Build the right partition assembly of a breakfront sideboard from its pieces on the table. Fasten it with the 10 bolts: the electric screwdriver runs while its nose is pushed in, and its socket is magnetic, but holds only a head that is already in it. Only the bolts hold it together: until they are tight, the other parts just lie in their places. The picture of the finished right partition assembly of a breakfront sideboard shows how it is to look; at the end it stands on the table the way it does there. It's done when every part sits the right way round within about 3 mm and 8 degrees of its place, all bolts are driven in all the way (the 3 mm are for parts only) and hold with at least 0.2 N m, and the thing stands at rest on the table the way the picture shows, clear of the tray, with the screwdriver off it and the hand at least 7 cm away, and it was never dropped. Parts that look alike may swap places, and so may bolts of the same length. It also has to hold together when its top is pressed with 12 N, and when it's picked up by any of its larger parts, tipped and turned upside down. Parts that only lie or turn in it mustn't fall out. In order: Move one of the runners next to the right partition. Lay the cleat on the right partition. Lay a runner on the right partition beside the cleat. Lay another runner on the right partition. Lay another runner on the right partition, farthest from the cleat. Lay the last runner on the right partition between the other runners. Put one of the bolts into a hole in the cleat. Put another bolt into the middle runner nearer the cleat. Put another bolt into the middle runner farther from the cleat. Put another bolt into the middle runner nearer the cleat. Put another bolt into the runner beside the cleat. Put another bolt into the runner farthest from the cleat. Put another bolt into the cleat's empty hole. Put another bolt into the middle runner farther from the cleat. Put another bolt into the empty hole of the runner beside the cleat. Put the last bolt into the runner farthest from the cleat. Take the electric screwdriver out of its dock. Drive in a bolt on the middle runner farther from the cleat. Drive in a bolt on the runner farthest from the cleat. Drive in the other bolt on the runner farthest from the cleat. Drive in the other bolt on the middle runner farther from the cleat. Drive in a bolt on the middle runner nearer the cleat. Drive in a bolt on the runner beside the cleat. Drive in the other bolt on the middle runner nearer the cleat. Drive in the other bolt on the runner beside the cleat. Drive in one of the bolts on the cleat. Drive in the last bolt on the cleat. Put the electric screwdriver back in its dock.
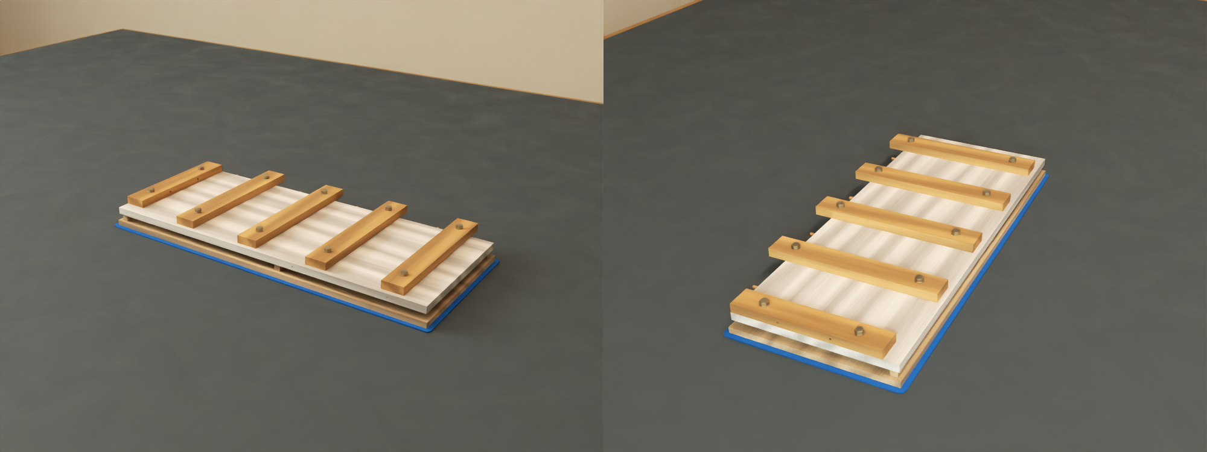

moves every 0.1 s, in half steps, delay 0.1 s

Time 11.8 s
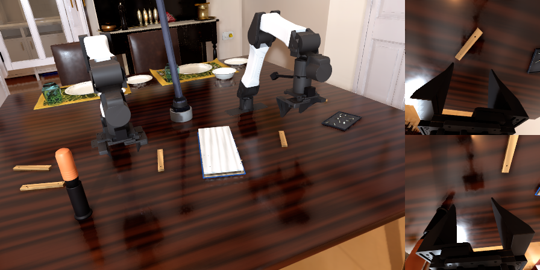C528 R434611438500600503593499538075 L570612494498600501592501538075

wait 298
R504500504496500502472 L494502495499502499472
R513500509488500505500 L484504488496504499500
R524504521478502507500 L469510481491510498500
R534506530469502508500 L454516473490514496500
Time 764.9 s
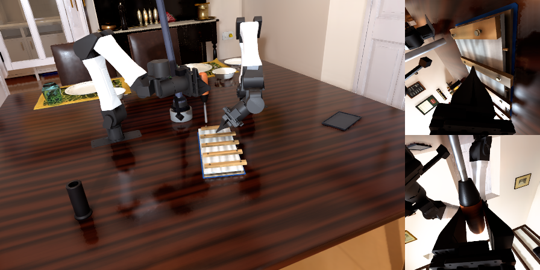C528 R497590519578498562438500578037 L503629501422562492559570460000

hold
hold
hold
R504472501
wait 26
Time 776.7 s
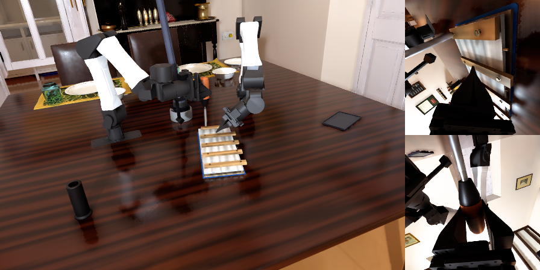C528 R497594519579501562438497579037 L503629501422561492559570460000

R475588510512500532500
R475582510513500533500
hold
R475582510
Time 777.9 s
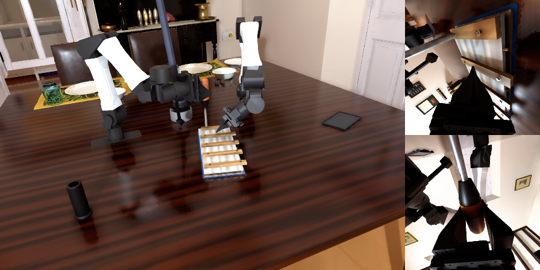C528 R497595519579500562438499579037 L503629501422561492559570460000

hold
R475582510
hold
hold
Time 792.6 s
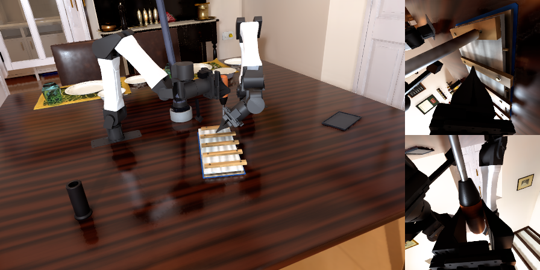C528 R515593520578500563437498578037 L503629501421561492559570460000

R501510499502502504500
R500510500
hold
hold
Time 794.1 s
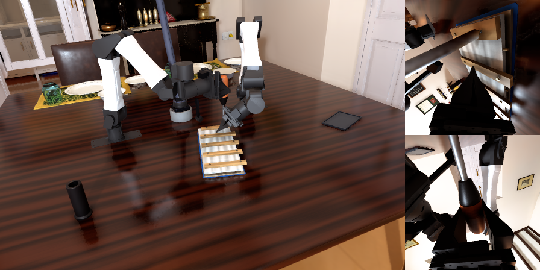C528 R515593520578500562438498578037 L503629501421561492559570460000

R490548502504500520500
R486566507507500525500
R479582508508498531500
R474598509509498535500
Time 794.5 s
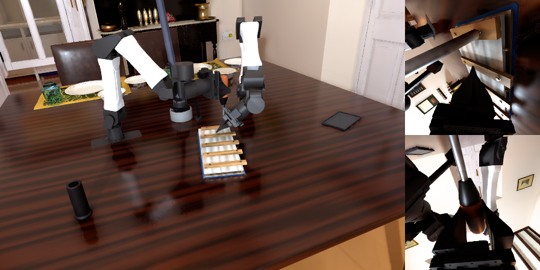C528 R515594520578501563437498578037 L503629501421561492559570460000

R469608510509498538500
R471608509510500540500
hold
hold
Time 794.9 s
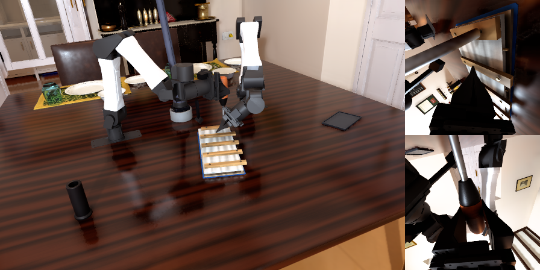C528 R515595521577501563437499577037 L503629501421561492559570460000

hold
R471604509
hold
hold
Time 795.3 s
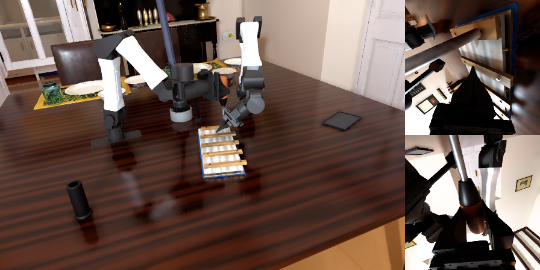C528 R515595521577500563437500577037 L503629501421561492559570460000

hold
hold
hold
hold
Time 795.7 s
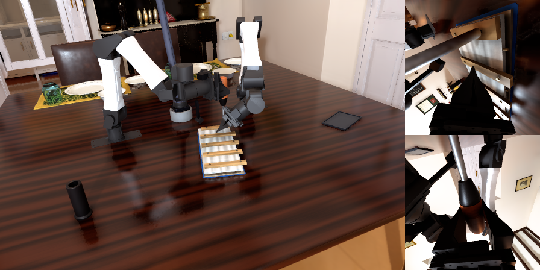C528 R515595521577500563437500577037 L503629501421561492559570460000

R472604507
hold
R471604509
R471604509
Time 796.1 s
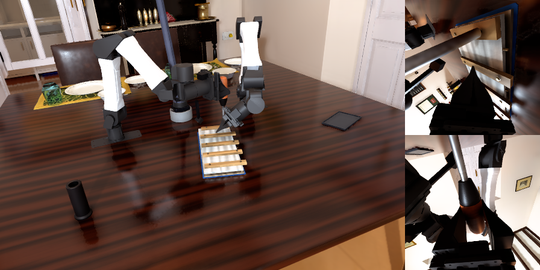C528 R515595521577500563437500577037 L503629501421561492559570460000

hold
R472604507513500543500
hold
R472604507
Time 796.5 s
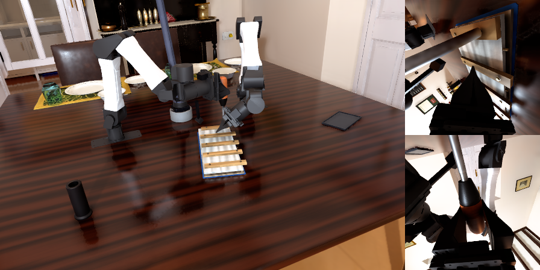C528 R514595521577500563437500577037 L503629501421561492559570460000

R472604507
hold
hold
hold
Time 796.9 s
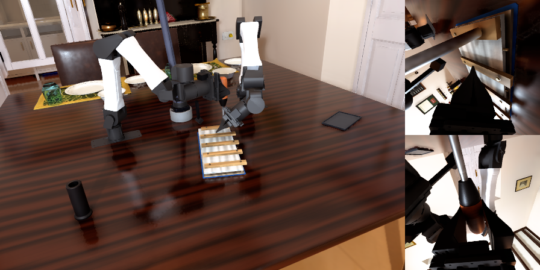C528 R514595521577500563437500577037 L503629501421561492559570460000

hold
R471604509
hold
hold
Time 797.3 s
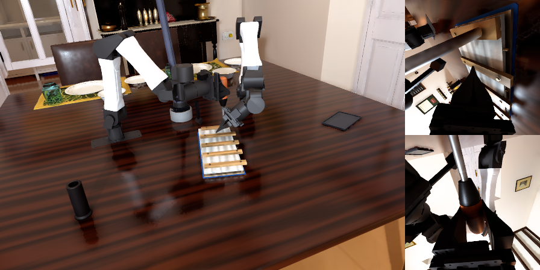C528 R514596521577500563437500577037 L503629501421561492559570460000

R472604507
hold
hold
R471604509
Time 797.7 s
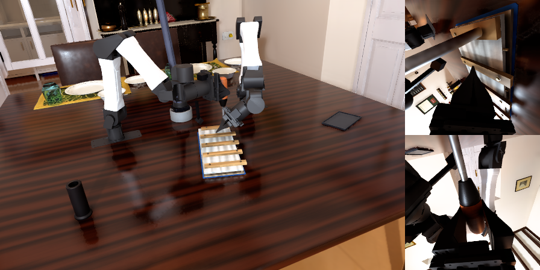C528 R514596521577500563437500577037 L503629501421561492559570460000

hold
R472604507
hold
R472604510
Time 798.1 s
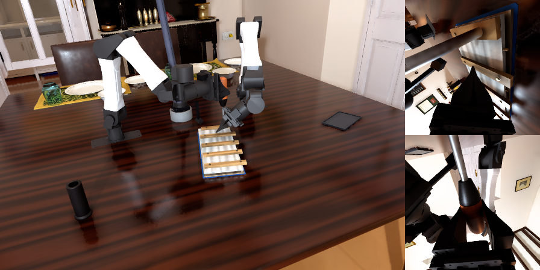C528 R514596521577500563437500577037 L503629501421561492559570460000

hold
hold
R472604507
hold
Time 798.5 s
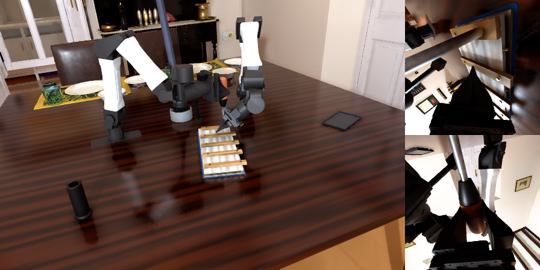C528 R514596521577500563437500577037 L503629501421561492559570460000

R472604507
hold
hold
hold
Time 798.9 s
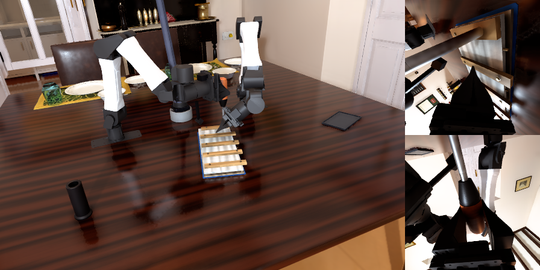C528 R514596521577500563436500577037 L503629501421561492559570460000

R472604507
hold
hold
hold
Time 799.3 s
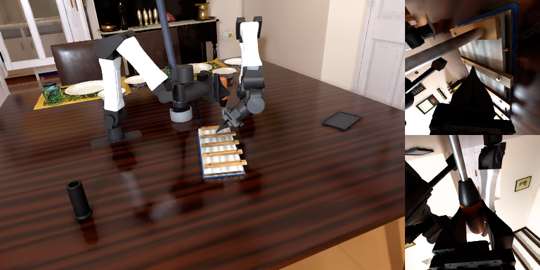C528 R514596521577500564436500577037 L503629501421561492559570460000

hold
R472604507
hold
hold
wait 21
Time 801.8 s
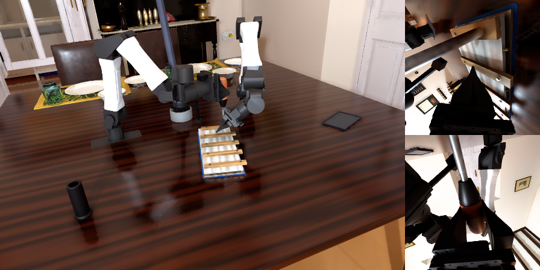C528 R514596521577500564436500577037 L503629501421561492559570460000

hold
hold
hold
hold
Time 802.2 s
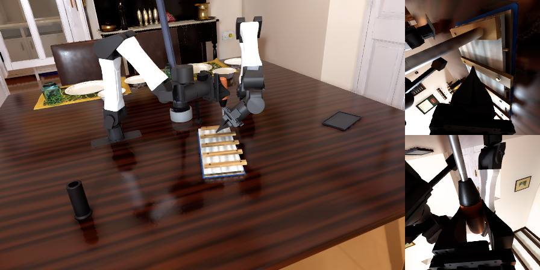C528 R514596521577500564436500577037 L503629501421561492559570460000

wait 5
R476584506511500536500
R487546502507500522500
R497508500503500505500
R504472498499500492500
R507444498496500480500
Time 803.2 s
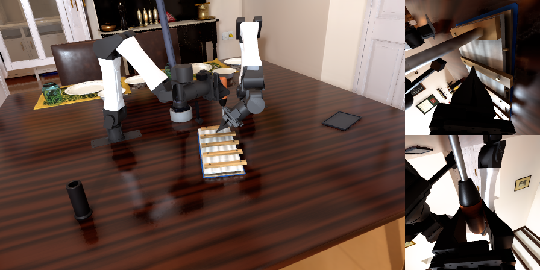C528 R514595521577499564436501577037 L503629501421561492559570460000

R510418498491502471500
R508400497489500464500
R508388494489502461500
R507380498
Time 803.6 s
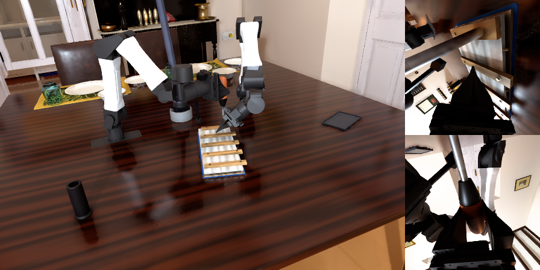C528 R514594521577498564436501577037 L503629501421561492559570460000

R504374496490502460500
R498386493491500465500
R488418489491502476500
R470440479492504485500
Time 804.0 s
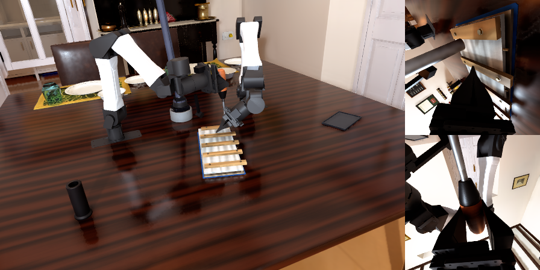C528 R513586520577495563437506577037 L503629501421561492559570460000

R453454472492506491500
R433468467493508493500
R417480470493508496500
R408490472494510498500
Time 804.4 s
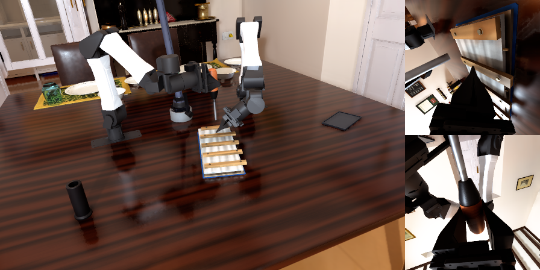C528 R501586514581500559441503581037 L503629501421561492559570460000

R405496475496510499500
R411496464496514499500
R426492442496522499500
R448480417494530495500
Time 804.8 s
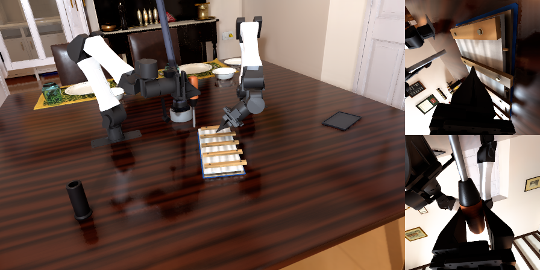C528 R484590506587505550451496587037 L503629501421561492559570460000

R472464395491536492500
R486454386490536491500
R490444384491534489500
R488436383488534487500
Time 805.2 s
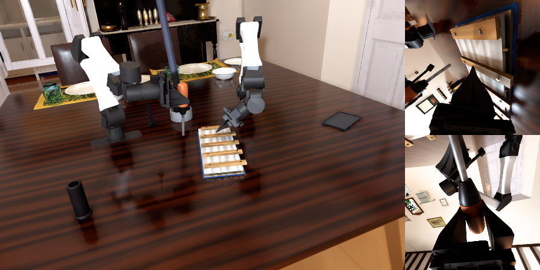C528 R479589486596507527474493596037 L503629501421561492559570460000

R486434383485534487500
R480434384484532488500
R476434382482532490500
R469436384482532490500
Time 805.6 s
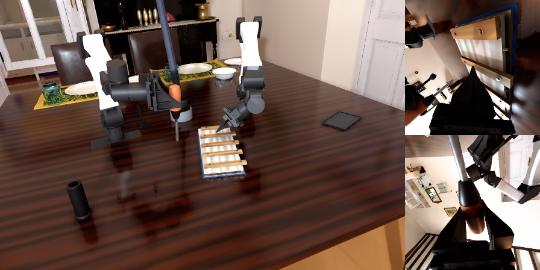C528 R475584465600506505496494600037 L503629501421561492559570460000

R463438390482530490500
R456438392484530491500
R451436393481532491500
R445432396480532493500
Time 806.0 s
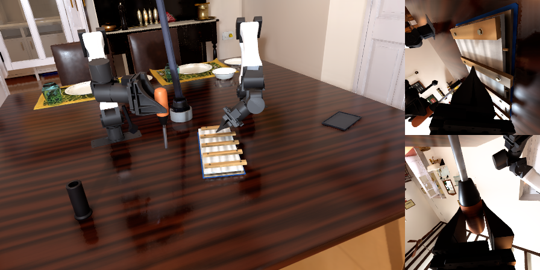C528 R466580446599505484516495599037 L503629501421561492559570460000

R439432400480530493500
R433432404480530496500
R428436407480530496500
R424436411480530496500
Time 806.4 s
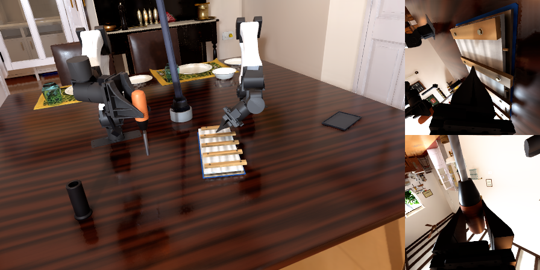C528 R453575429593504464536497593037 L503629501421561492559570460000

R417436416480530496500
R413434420479530497500
R410432423477530499500
R406432428476528500500
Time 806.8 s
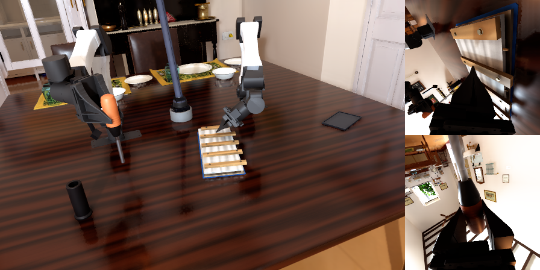C528 R437572415585503447553497585037 L503629501421561492559570460000

R404434434477528501500
R404434439477528501500
R410434447475526502500
R422450458476522503500
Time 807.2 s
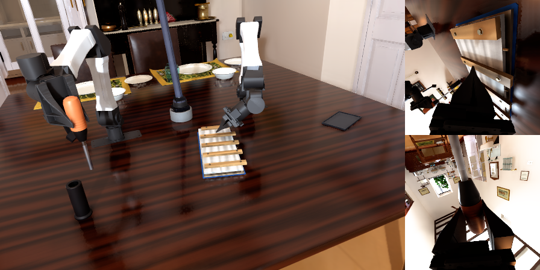C528 R419569404574501433567500574037 L503629501421561492559570460000

R437476468479516503500
R455492479482512503500
R474496487
R490492494
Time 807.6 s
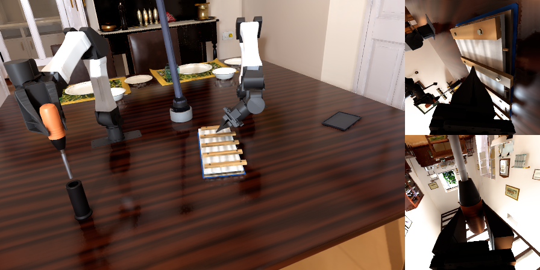C528 R411573401569500427573501569037 L503629501421561492559570460000

R494482495
R496474496
hold
hold
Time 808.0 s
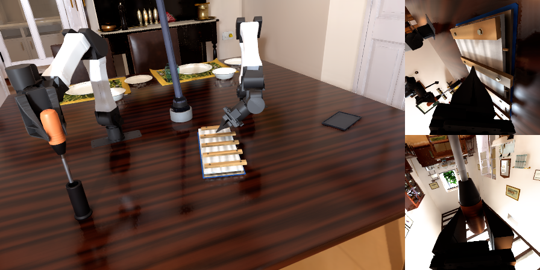C528 R411575401568500427573501568037 L503629501421561492559570460000

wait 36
R498470496 L517538507
R504480498483498504500 L514528505503500487500
R507490498483496504500 L511518502501500493500
R505502497485496505500 L504508501501500496500
